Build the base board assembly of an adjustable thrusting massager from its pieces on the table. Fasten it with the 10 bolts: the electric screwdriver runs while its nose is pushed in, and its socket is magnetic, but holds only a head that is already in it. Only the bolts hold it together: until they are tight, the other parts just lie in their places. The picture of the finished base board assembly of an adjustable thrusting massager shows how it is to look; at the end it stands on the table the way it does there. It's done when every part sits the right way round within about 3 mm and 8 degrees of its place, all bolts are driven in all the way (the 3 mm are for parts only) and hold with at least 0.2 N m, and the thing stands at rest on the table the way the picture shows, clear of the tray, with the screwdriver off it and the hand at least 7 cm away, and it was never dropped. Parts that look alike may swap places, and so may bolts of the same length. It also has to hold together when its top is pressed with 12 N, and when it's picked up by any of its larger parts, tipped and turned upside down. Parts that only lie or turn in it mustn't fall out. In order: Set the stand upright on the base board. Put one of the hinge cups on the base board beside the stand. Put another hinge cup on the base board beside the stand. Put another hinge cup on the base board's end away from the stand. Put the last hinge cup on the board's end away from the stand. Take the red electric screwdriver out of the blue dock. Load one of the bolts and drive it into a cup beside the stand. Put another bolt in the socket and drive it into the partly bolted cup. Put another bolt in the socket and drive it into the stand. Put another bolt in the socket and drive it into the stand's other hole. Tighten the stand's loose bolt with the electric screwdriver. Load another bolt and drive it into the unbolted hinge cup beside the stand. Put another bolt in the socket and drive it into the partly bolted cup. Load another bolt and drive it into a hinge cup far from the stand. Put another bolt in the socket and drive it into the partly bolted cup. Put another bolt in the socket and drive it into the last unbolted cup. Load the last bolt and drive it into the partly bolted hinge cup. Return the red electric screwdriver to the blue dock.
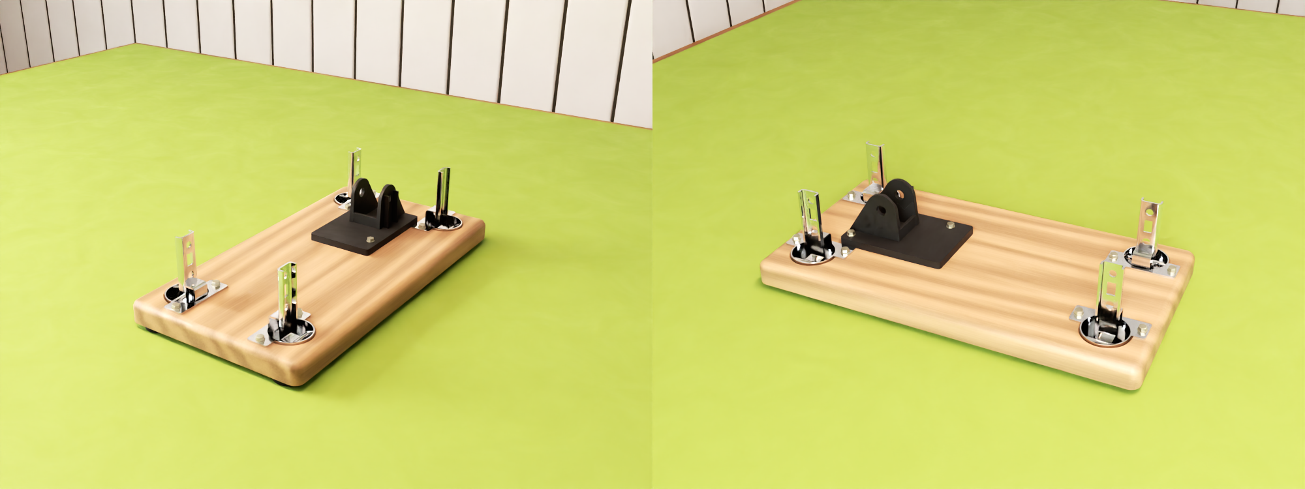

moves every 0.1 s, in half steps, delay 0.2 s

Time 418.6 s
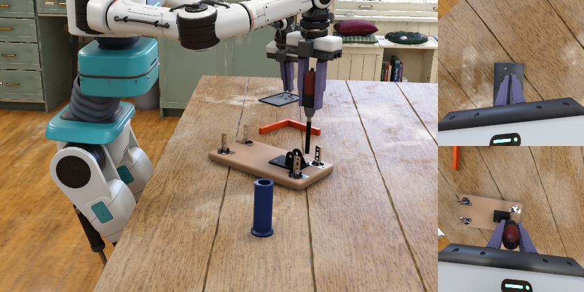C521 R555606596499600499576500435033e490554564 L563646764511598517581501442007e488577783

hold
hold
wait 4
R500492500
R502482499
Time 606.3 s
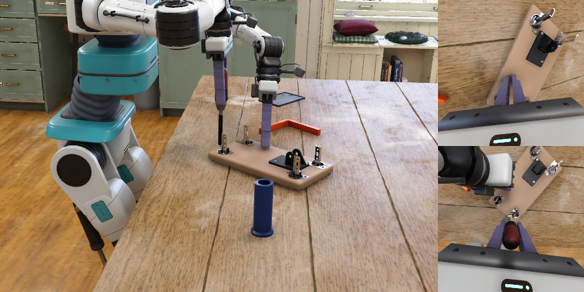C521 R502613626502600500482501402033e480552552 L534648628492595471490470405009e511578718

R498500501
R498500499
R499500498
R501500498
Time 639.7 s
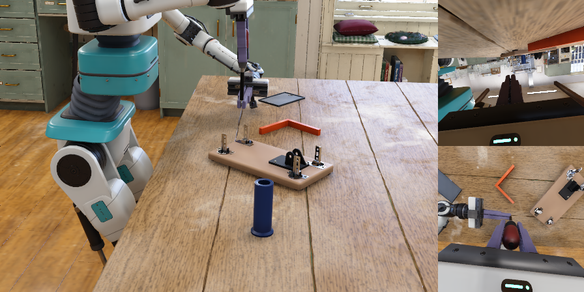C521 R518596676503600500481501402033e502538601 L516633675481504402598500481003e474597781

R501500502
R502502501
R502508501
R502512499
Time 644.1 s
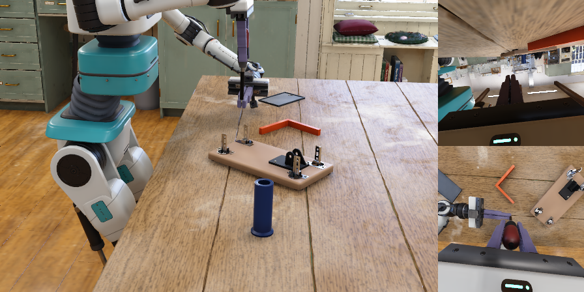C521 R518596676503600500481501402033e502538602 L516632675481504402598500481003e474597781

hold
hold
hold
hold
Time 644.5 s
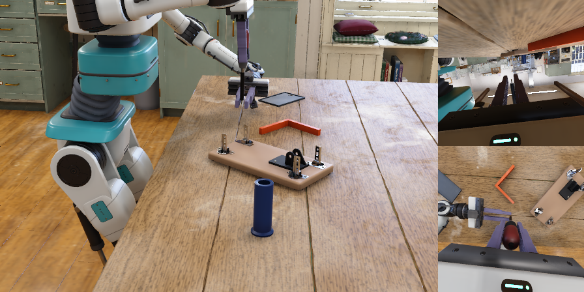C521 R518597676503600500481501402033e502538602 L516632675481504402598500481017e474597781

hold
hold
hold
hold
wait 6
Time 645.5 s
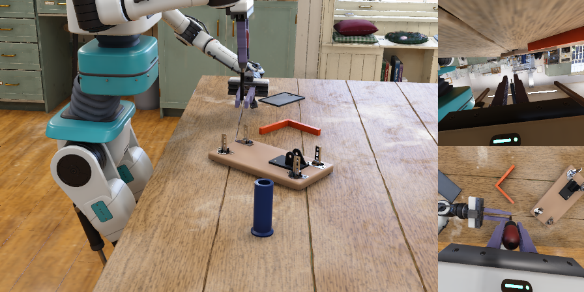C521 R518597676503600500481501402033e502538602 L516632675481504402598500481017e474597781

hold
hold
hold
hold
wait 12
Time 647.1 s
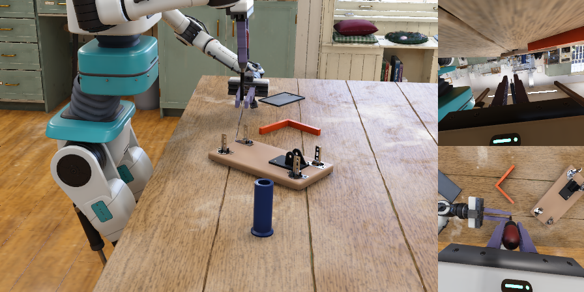C521 R518597676503600500481501402033e502538602 L516632675481504402598500481017e474597781

hold
hold
hold
hold
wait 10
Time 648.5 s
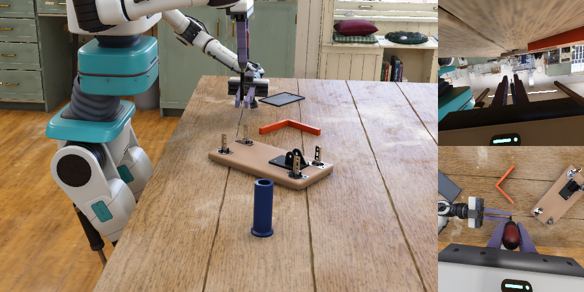C521 R518597676503600500481501402033e502538602 L516632675481504402598500481017e474597781

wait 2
R499496498 L499498502
R501490496 L501498512
R502486485 L509500527504498493500
R505484464 L518502547510496481500
R507486440500498500500 L528504567516494467500
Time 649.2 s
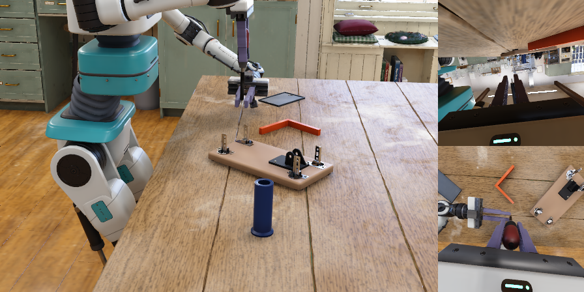C521 R518596676503600500481501402033e502538601 L516632676481504402598500481017e474597781

R508492421 L540508581524494450500
R509498409 L548510589532494440494
R510502404 L553512592537496437500
R509504407 L555512593542500437500
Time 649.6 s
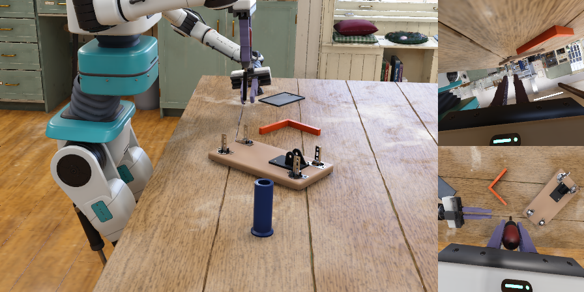C521 R519593663503600500482501402033e500537590 L523634690488520403596477484017e470589789

R512504410 L558508594544504439504
R512508418 L556508597546508440500
R507520440 L556506597549512444500
R504532466 L556504597553516449500
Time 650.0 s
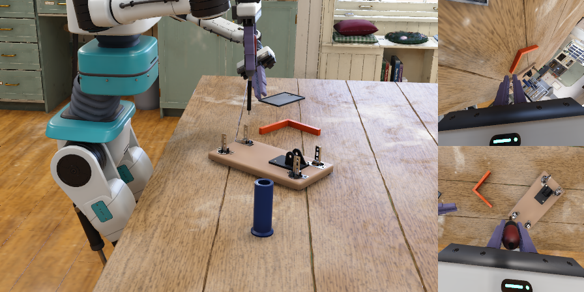C521 R522594642503600501482501402033e494540572 L536637711506551414575441471011e465577797

R503540487 L554506597556518452500
R499544498 L554506597557520456500e498470507
R500542500 L553506600560522460500
R501536498 L553504600563524465500
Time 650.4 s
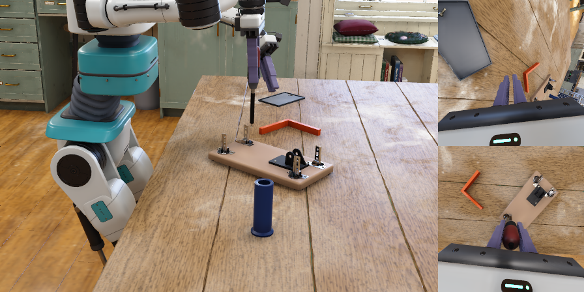C521 R523601633503600500482501402033e490544565 L549638734523575438543435437011e463569800

R500526500 L551506600565526471500
R499514502 L550506597564526475500
L545508585559522480500
R500498500 L536516567546518486500
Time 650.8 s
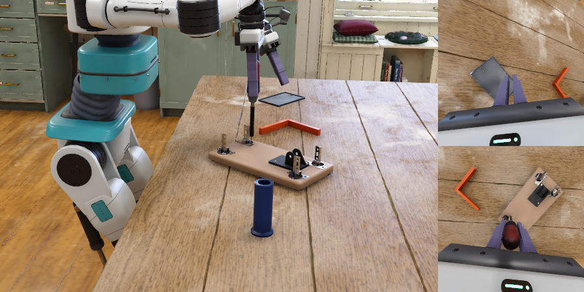C521 R523610633503600500482501402033e490548564 L562638757537588472513465407011e464566800

L519528541529510492500
L505532519514504496500
L500528506
L499518502
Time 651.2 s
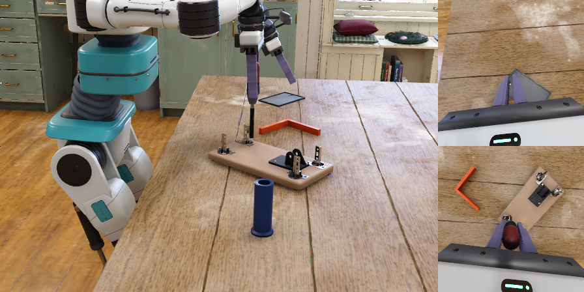C521 R523610633503600500482501402033e490549564 L570641772545589497497498400011e467568799

L498508501
hold
hold
hold
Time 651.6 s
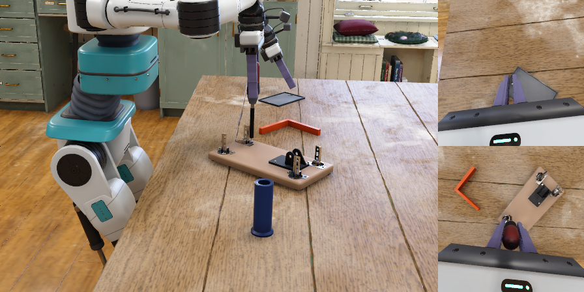C521 R523610633503600500482501402033e490548564 L570645773546589498496500400011e467569798

hold
hold
hold
hold
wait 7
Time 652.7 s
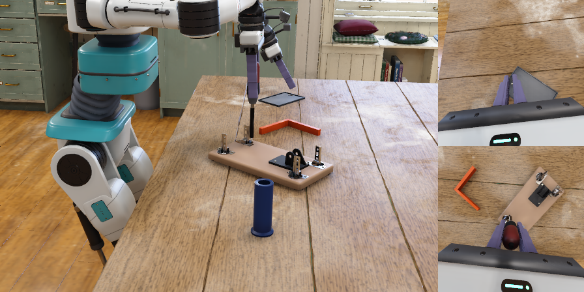C521 R523610633503600500482501402033e490548564 L570645773546589498496500400011e467569798

hold
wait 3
R500504500
R501510502
R502510501
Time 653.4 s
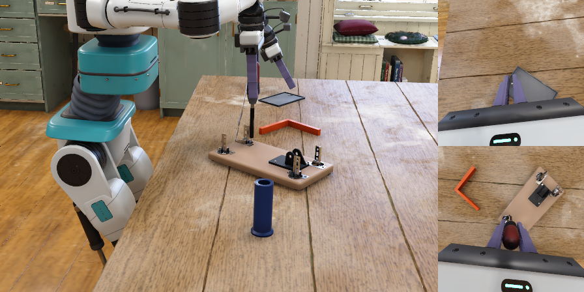C521 R523610633503600500482501402033e490548564 L570645773546589498496500400011e467569798

R504506501
R502504501
R499502502
R497502503
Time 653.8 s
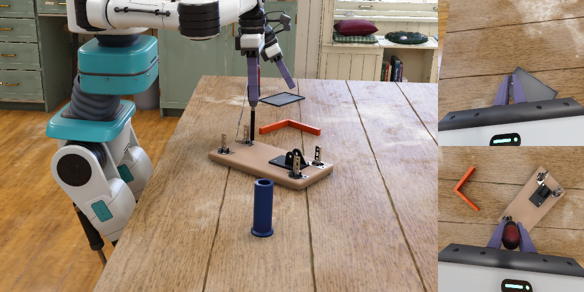C521 R524613633503600500482501402033e490550564 L570645773546589498496500400011e467569798

R494502502
R496500499
R495500497501500502500
R499500496
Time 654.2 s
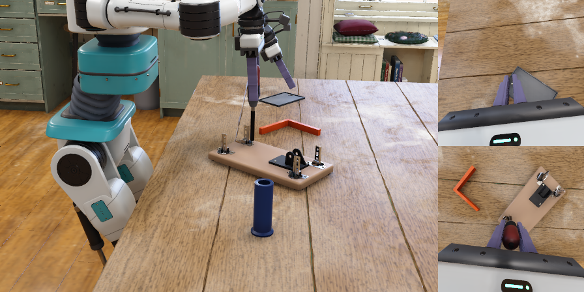C521 R523613634504600500482500402033e490549565 L570645773546589498496500400011e467569798

hold
R503498497
R504498499
R504498501
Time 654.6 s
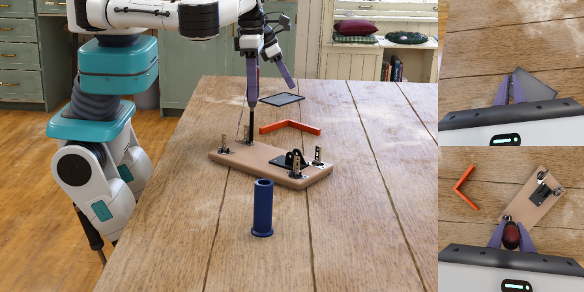C521 R523613633503600500482500402033e490550564 L570645773545589498496500400011e467569798

R503498503
R501500504
R499500502
R498500501
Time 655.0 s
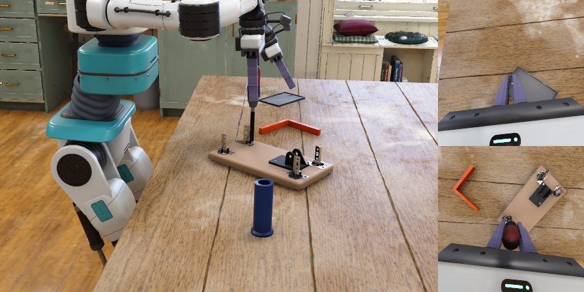C521 R523613634502600500482500402033e490550565 L570645773546589498496500400011e467569798

R498500499
hold
R499500498
hold
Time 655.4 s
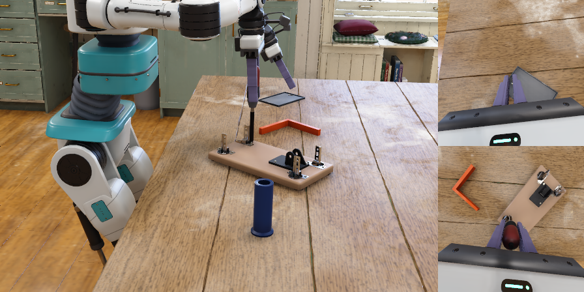C521 R523613634503600500482500402033e490550565 L570645773546589498496500400011e467569798

R501500498
R502500499
hold
hold
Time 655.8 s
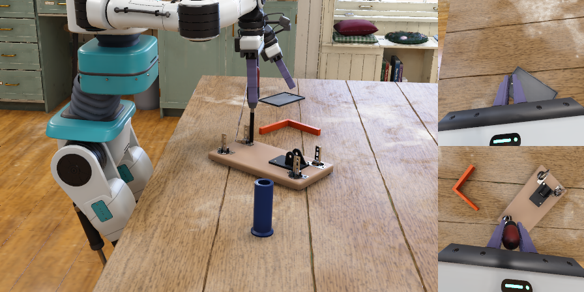C521 R523614633503600500482501402033e490550564 L570645773546589498496500400011e467569798

R500500500
hold
R500500500
hold
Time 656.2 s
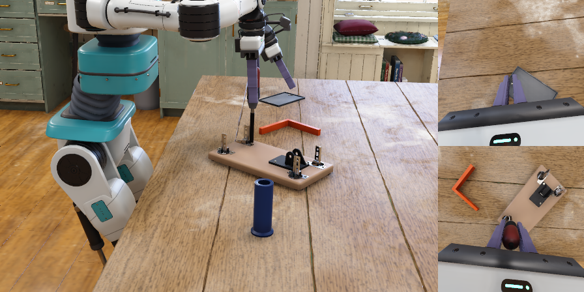C521 R523614633503600500482500402033e490550564 L570645773546589498496500400011e467569798

hold
hold
hold
Re502558506
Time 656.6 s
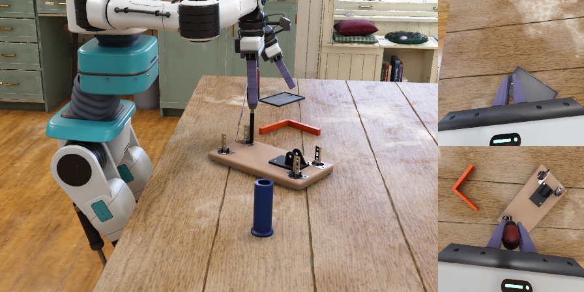C521 R523614633503600500482500402033e490550564 L570645773546589498496500400011e467569798

Le502500499
Re501516502
hold
hold
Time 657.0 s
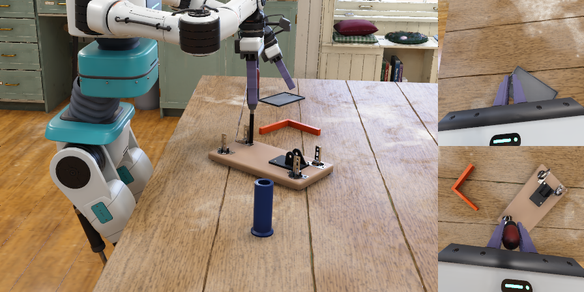C521 R523614633502600500482500402033e490557565 L570645773545589498496500400011e467570799

hold
hold
hold
hold
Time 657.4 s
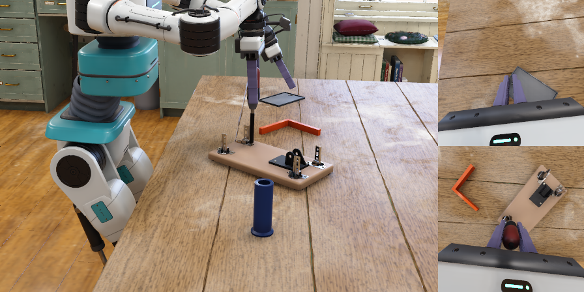C521 R523614633503600500482501402033e490558565 L570645773545589498496500400011e467570799

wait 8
R500500500
R500506500
R499510498
R501512498
hold
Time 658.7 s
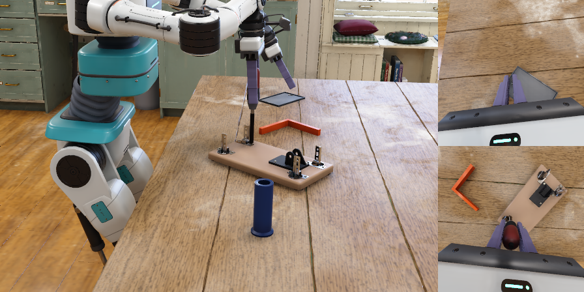C521 R523614634503600500482501402033e490558565 L570645773546589498496500400011e467570799

R500510500
R499510498
hold
R499510498
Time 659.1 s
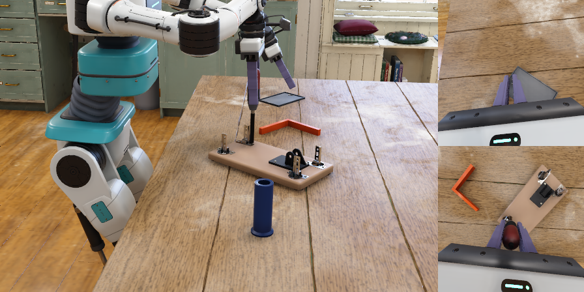C521 R523615634503600500482501402033e490558565 L570645773546589498496500400011e467570799

hold
hold
R498512499
R498512499498500501500
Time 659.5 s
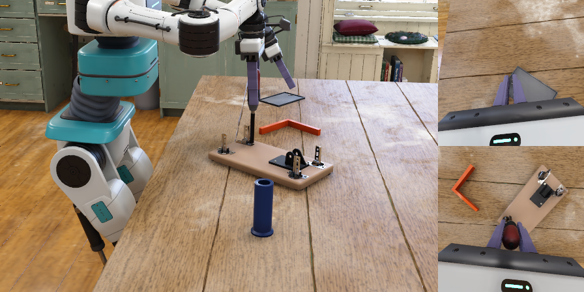C521 R524615634503600501482501402033e490558565 L570645773546589498496500400011e467570798

R499510496
hold
hold
hold
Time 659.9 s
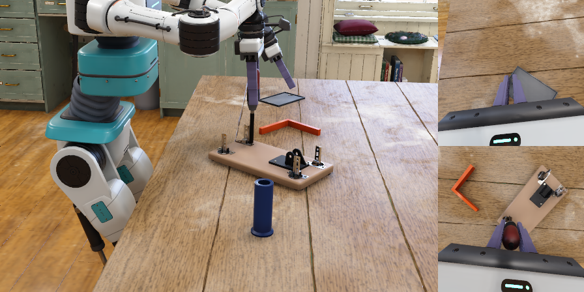C521 R524615634504600500482501402033e490558565 L570645773546589498496500400011e467570798

hold
R498512499
hold
hold
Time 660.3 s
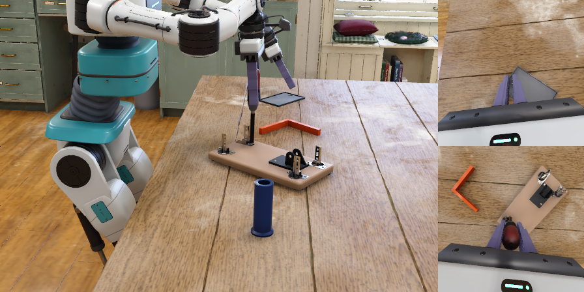C521 R524615634504600500482501402033e490558565 L570645773546589498496500400011e467570799

hold
R495512497
hold
hold
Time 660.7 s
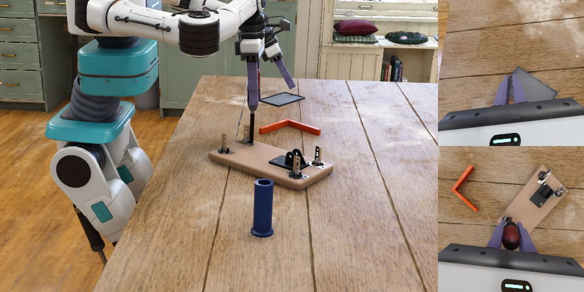C521 R524616634504600500482501402033e490559565 L570645773546589498496500400011e467570799

R497512497
hold
hold
hold
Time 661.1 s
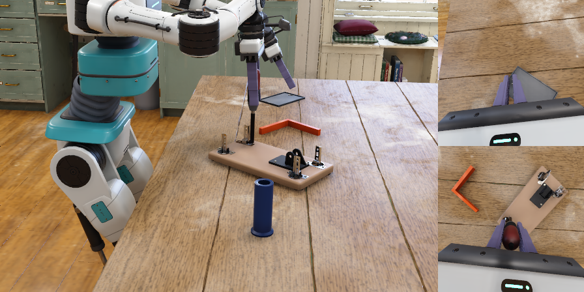C521 R524616634505600500482501402033e490559565 L570645773546589498496500400011e467570799

R496512499
hold
hold
hold
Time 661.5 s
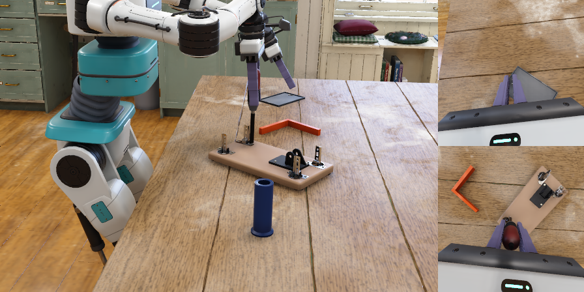C521 R524616634504600500482501402033e490559565 L570645773546589498496500400011e467570799

R495514497
hold
R495512497
hold
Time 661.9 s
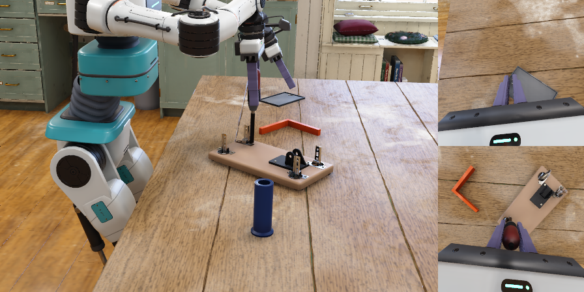C521 R524616634505600500482501402033e490559565 L570645773546589498496500400011e467570799

hold
hold
hold
R496514499
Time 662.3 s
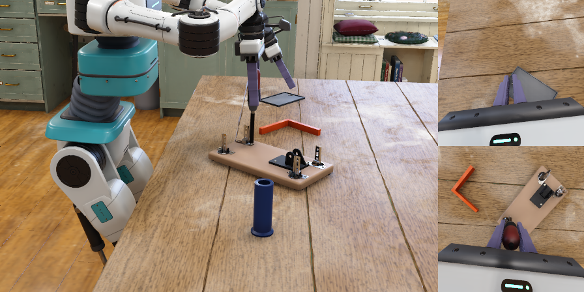C521 R524616634504600500482501402033e490559565 L570645773546589498496500400011e467570799

hold
R495512497
hold
hold
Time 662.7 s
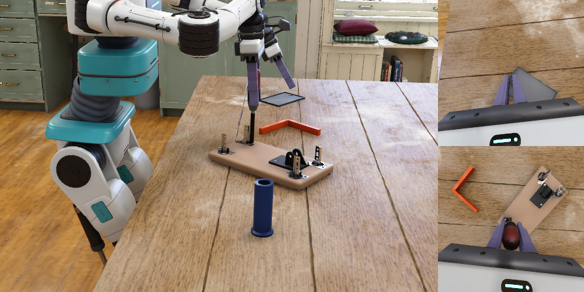C521 R524616634505600500482501402033e490559565 L570645773546589498496500400011e467570799

hold
hold
Re499554513
hold
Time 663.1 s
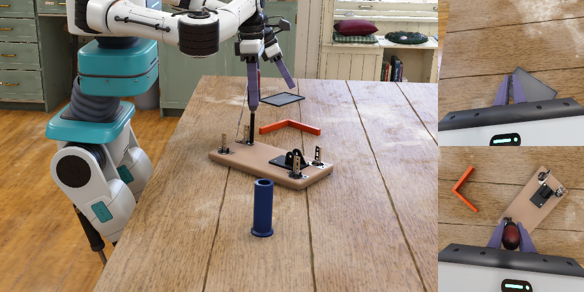C521 R524616634505600500482501402033e490559565 L570645773546589498496500400011e467570799

R496510499
R494502500497500505500e505492505
R494496502498500507500
hold
